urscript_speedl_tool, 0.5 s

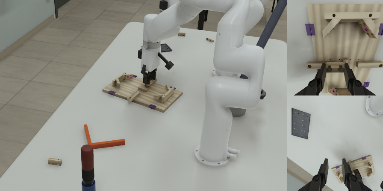R 149 667 1797, 0 100 0, 58 0 -81, 33. L 59 823 1548, -1 100 -1, -51 -1 -86, 43. Camera 896, 2 51 86, 100 -4 0

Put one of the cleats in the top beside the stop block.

speedl(in_tool([-0.001, 0.000, 0.000, 0.00, 0.00, 0.00]), a=5) # right
rq_move(161) # right
speedl(in_tool([0.002, 0.000, 0.016, 0.00, 0.00, 0.00]), a=5) # left
rq_move(158) # left
